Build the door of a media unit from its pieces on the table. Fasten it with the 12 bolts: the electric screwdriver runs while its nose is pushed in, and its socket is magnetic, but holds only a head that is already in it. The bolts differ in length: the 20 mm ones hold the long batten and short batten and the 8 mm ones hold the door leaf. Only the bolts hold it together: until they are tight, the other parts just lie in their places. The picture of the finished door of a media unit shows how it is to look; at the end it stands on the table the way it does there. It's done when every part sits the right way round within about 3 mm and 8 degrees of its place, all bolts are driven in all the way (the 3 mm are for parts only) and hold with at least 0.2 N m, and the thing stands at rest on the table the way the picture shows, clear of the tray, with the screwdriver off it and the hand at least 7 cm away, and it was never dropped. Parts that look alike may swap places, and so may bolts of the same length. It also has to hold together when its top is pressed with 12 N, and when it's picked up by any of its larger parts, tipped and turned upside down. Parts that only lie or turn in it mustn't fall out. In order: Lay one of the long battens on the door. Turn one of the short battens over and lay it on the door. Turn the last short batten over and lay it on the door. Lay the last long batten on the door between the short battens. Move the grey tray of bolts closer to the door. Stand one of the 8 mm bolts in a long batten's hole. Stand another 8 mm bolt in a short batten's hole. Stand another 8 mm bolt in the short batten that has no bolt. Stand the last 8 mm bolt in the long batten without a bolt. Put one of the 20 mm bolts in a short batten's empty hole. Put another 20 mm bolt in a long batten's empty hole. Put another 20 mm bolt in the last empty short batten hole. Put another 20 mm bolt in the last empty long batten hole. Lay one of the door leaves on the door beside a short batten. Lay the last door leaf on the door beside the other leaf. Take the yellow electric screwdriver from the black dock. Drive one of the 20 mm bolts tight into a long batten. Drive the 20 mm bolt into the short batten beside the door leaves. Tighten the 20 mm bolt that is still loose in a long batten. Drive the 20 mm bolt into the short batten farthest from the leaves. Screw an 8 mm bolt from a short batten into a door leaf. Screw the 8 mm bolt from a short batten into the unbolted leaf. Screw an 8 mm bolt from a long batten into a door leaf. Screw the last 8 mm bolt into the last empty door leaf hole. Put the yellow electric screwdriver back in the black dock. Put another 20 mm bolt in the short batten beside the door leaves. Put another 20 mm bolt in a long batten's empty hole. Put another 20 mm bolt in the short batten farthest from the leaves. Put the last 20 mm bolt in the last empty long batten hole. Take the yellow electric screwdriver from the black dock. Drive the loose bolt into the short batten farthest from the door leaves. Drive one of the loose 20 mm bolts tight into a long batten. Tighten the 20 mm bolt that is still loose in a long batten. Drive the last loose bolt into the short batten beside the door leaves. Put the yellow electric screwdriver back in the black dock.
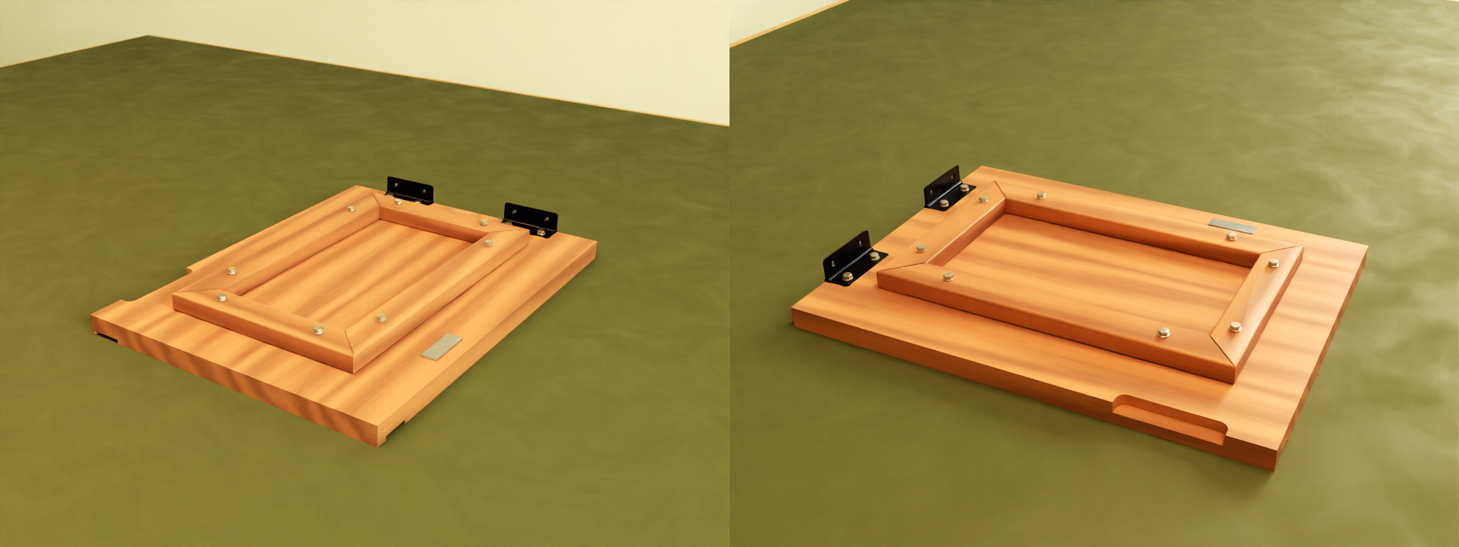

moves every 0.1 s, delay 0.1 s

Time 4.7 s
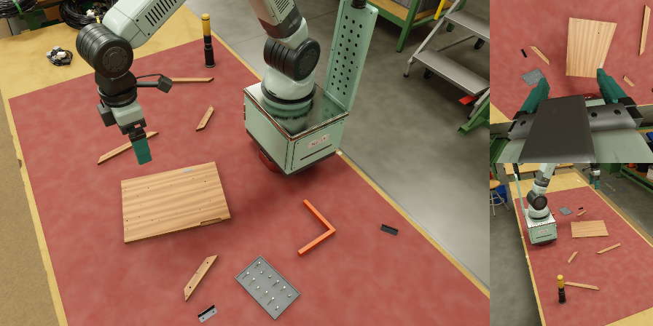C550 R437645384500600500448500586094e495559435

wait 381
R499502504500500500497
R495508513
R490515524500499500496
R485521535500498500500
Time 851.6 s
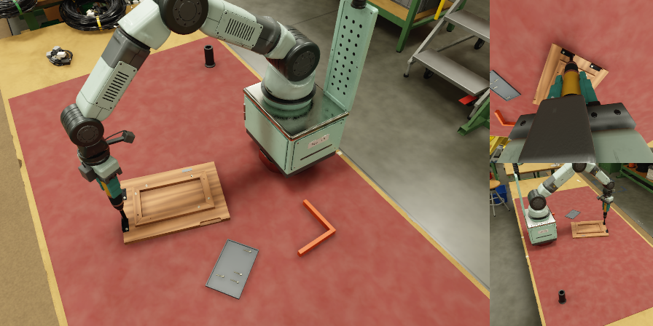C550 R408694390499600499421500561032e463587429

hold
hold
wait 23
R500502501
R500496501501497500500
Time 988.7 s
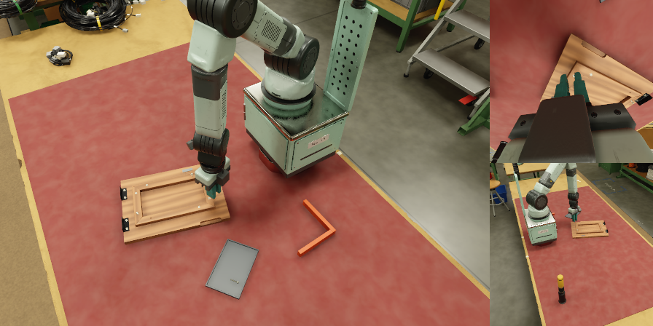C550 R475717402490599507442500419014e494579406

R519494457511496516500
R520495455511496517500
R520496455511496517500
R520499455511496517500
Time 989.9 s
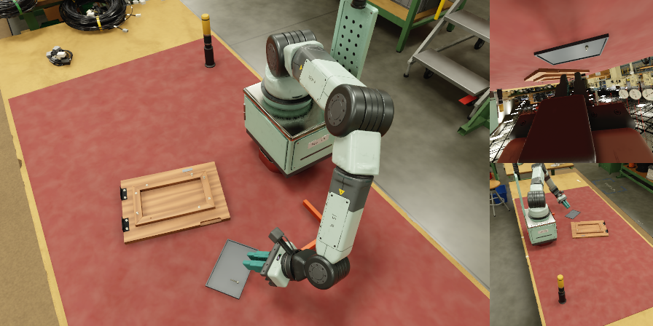C550 R500718347425555537456500410014e553624378

R511514469506497512500
R506517484503498507497
R503517494
R500510499
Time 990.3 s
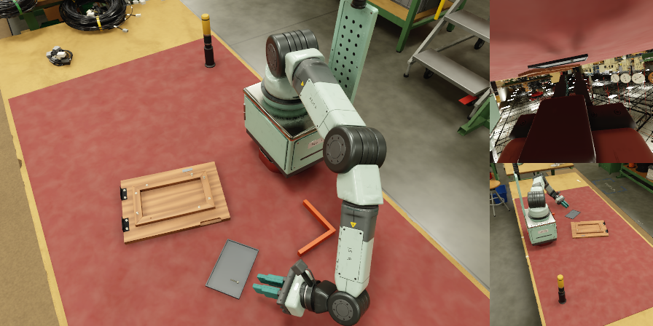C550 R504725339418544537458500409013e553644377

R499504500
hold
hold
hold
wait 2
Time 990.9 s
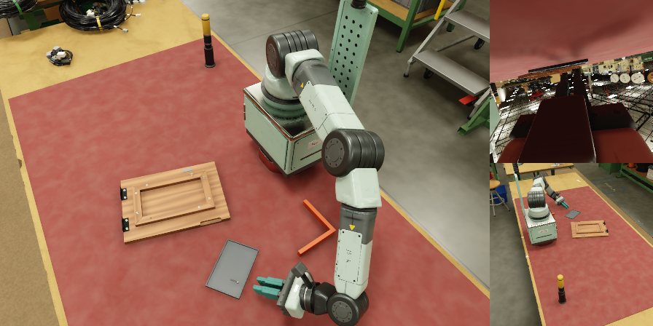C550 R503726339418544537458500409013e553644377

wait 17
R497500501
R489500506
R480500510
R474502511
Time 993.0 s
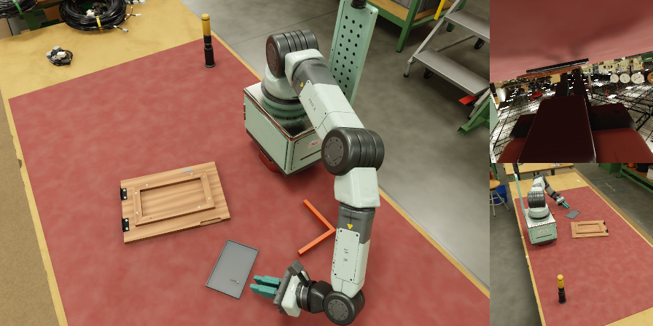C550 R500726340418544537459500409013e553643377

R472503510500501500500
R479505508
R486506506
R492508504
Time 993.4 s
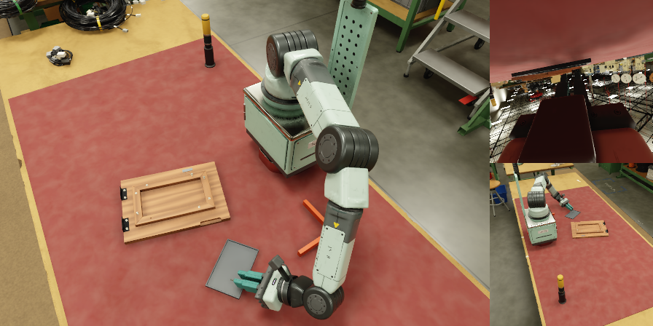C550 R490728344419544538458500409013e549641376

R496508502
R499505501
hold
hold
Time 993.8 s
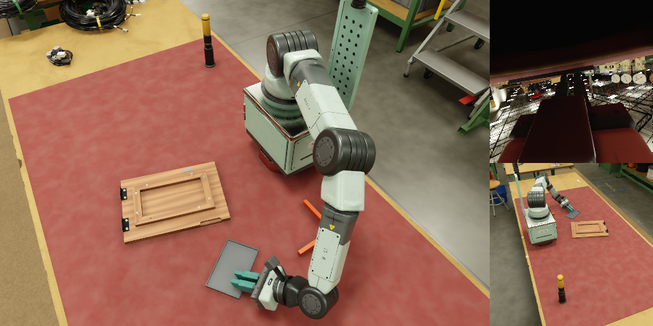C550 R489730345418544538458500409013e548643376

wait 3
R500501499
hold
R500501499
R500501500
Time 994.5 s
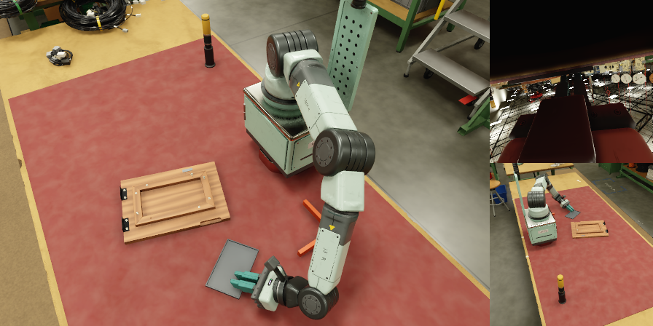C550 R489730344418544538458500409013e548643376

R500502500
hold
R500501500
R500501500
R500502500
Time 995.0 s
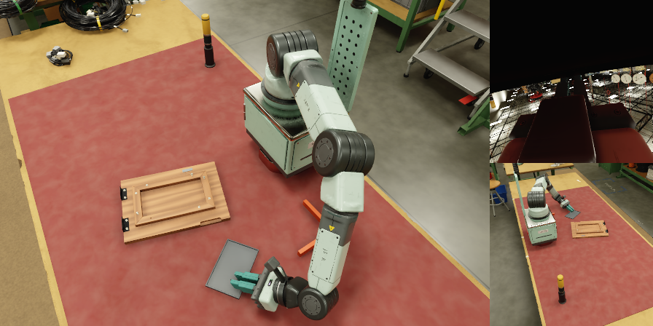C550 R489731344419544538458500409013e548644376

hold
hold
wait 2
R500502500500500500487
hold
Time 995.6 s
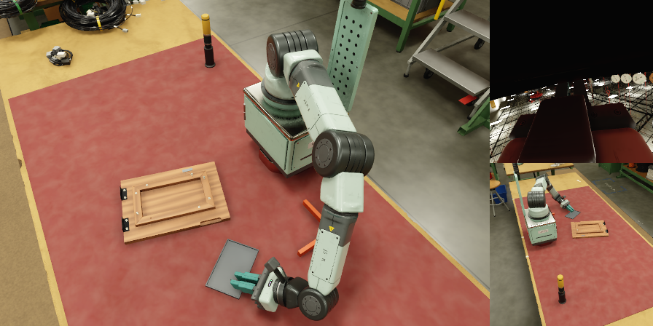C550 R489731344418544538458500409013e548644376

R500501501
hold
hold
hold
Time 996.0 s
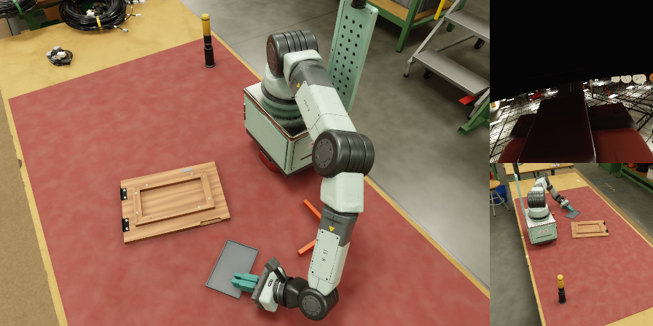C550 R489731344418544538458500409006e548644376

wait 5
Re488497497
hold
hold
hold
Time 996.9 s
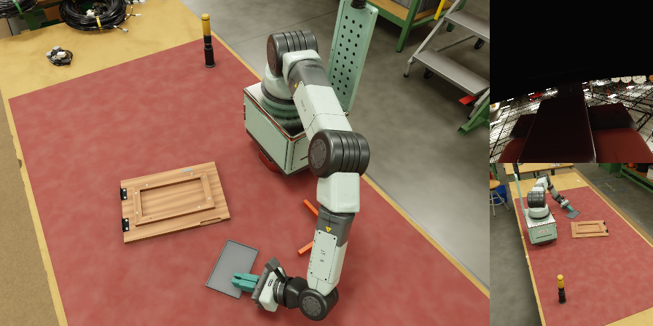C550 R489731345418543538458500409006e545643375

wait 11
R500499500
R500490500
R499478500500500499500
R496472501499500498500
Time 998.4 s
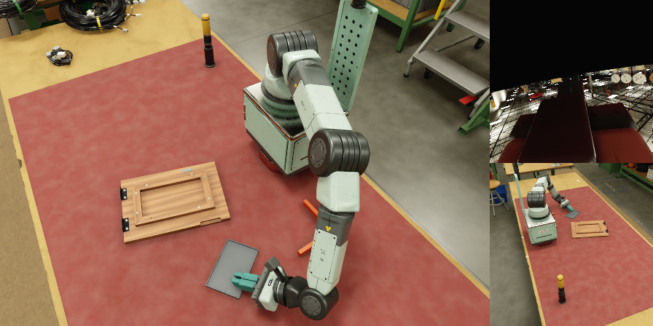C550 R489728345418544538458500409006e545638375

R491472504498499495500
R483477511496498491500
R475482518494497485500
R470487524492497481500
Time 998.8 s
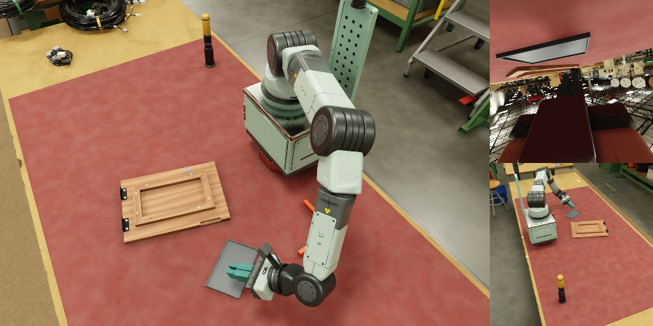C550 R484718348422553534460500408006e541619377

R466489526491496478500
R465493526491496477500
R464496526491496477500
R463499528491496477500
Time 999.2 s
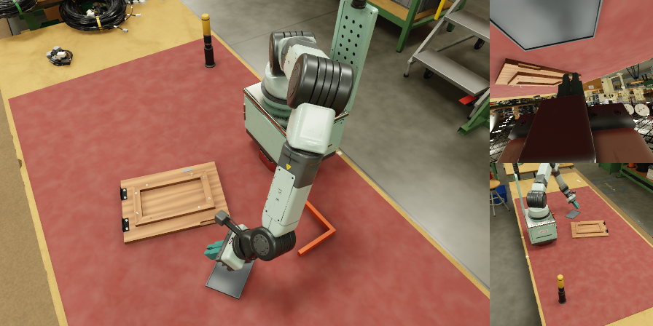C550 R469714358442578522465500406006e521596385

R464501529492496476500
R465501529492496476500e423477541
R465500528492496477500e423485548
R466502526493495477500e423495553
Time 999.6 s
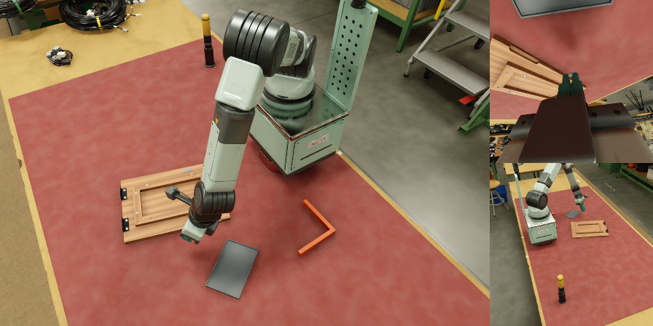C550 R456714369466594511471500404006e498588396

R465505527494495476500e423507558
R464508527494496476500e427519560
R462511529494496475500
R464511528494496476500
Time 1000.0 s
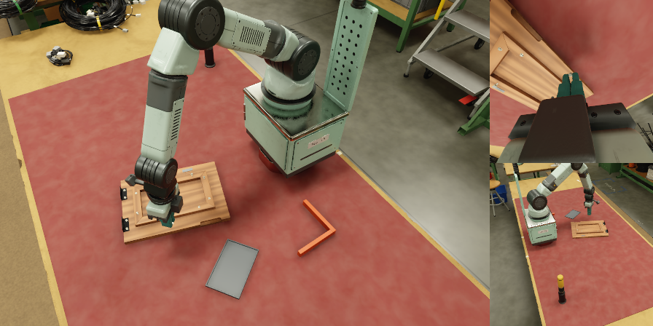C550 R440716381502600500477501403006e460593425

R468510527494496479500
R480511518496497486500
R490512510498499492500
R497509503
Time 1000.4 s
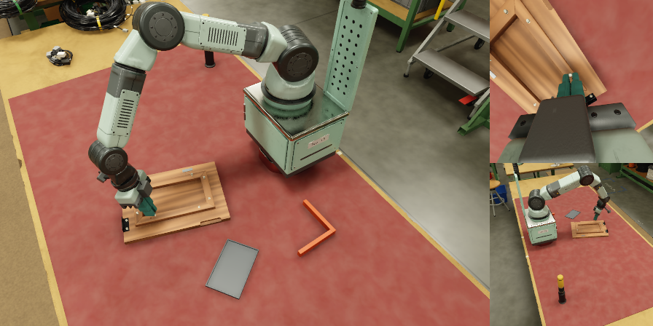C550 R429721390529596494482499402006e446607439

hold
hold
hold
hold
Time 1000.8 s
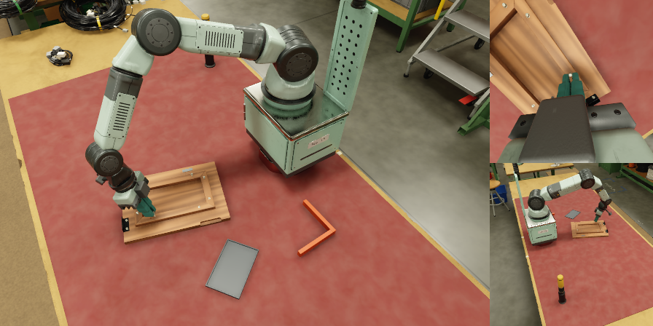C550 R428722391530595494482499402006e446608440

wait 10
R497501499
R493501498
R492501498
R493501499
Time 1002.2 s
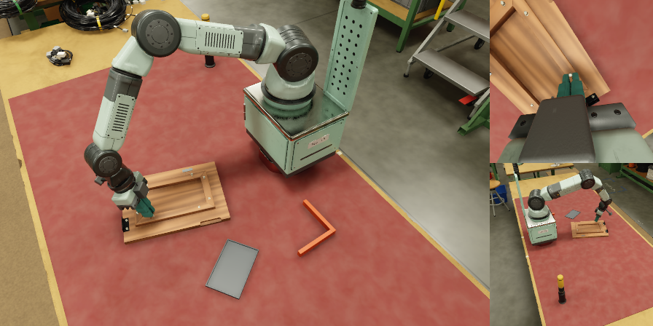C550 R427723391530595494482500402006e446609439

hold
hold
hold
hold
hold
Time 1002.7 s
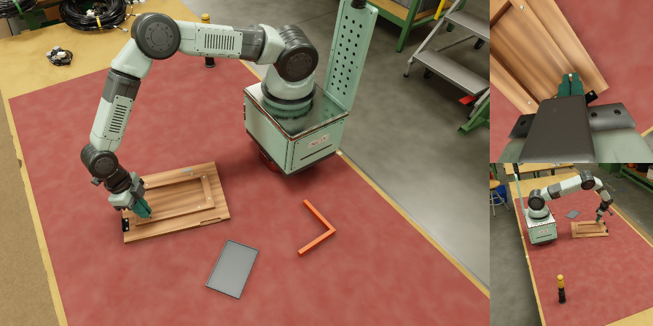C550 R425723390530595494482499402006e445610439

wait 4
R499501500501499500500
R499502501
hold
R499501500
R500501500
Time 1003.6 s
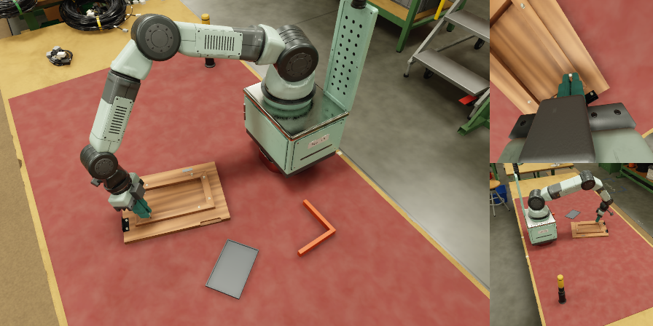C550 R425723391530595495483500401006e445611439

R500502500
hold
R500502500
hold
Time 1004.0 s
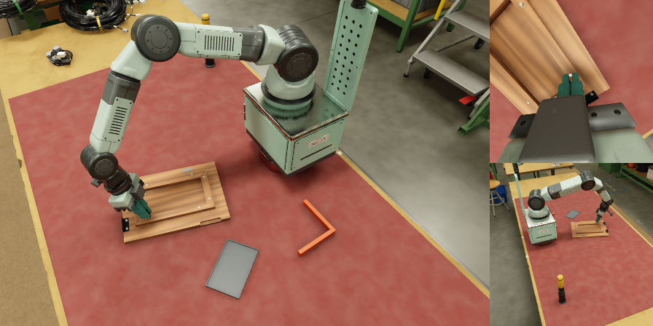C550 R425724391530595495483500401006e445612438

R500502500
hold
R500502500
hold
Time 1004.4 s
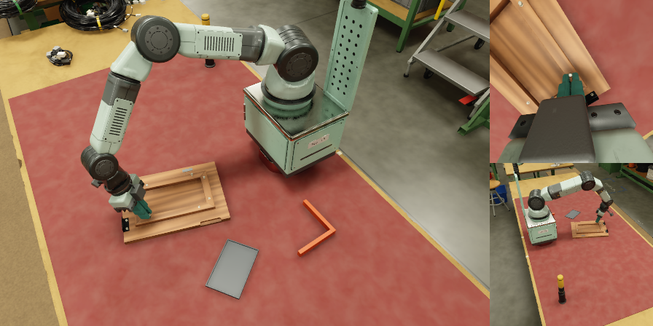C550 R425725391530595495483500401006e445612438

R500502500
hold
R500502500
hold
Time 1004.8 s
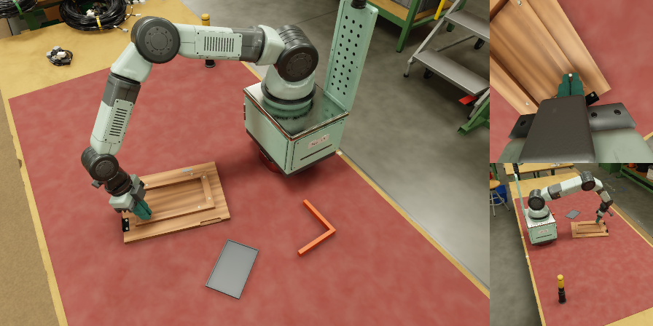C550 R424725391530595495483500401006e445613438

R500502500
hold
R500502500
R500502500
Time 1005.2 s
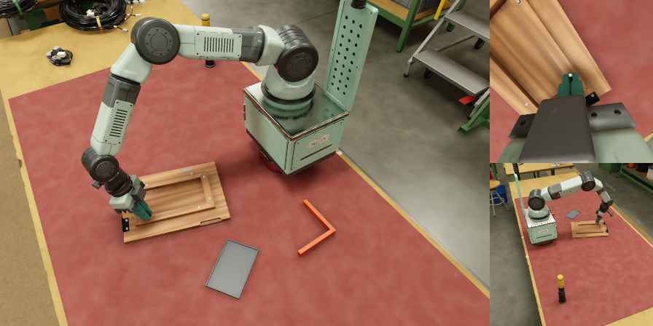C550 R424726391530595495483500401006e445613438

R500502500
R500501500
R500501500
hold
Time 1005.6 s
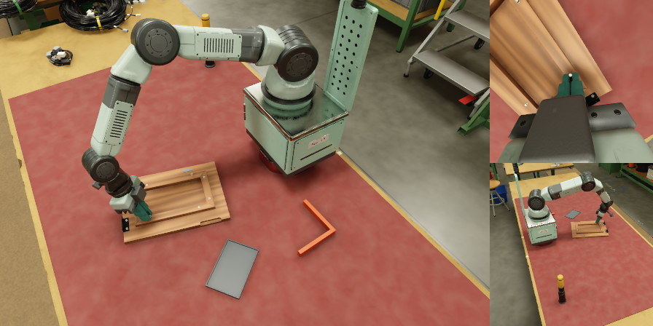C550 R424727391530595495483500401006e445614438

hold
hold
Re496504510
hold
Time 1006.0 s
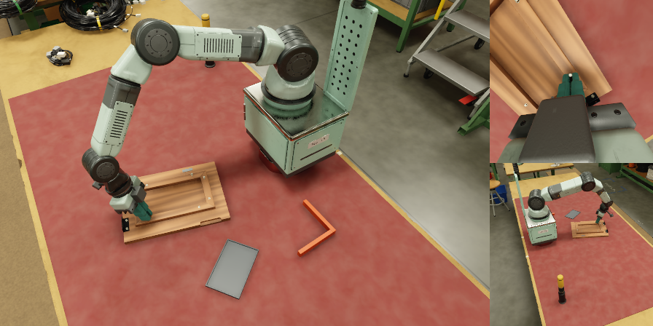C550 R424727391530595495483500401006e445614438

hold
hold
hold
hold
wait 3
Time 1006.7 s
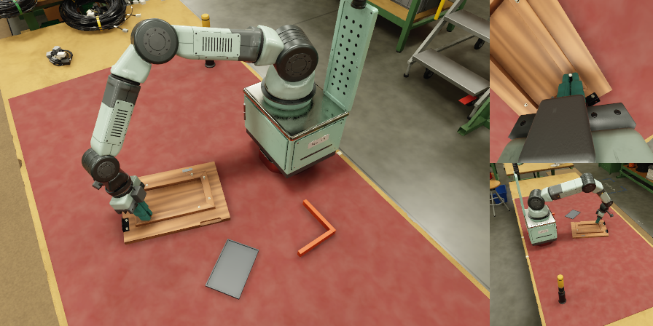C550 R424727391530595495483500401006e443615440

hold
hold
hold
hold
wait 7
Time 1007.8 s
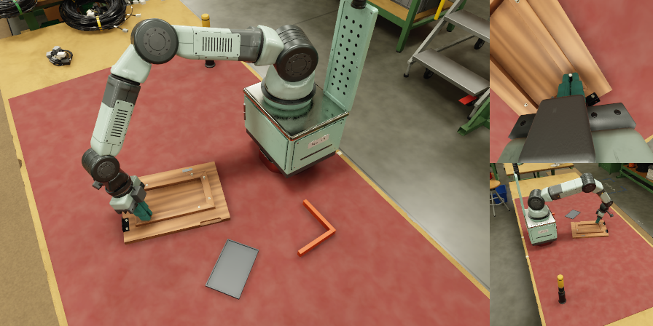C550 R424727391529595495483500401006e444615440

hold
hold
hold
hold
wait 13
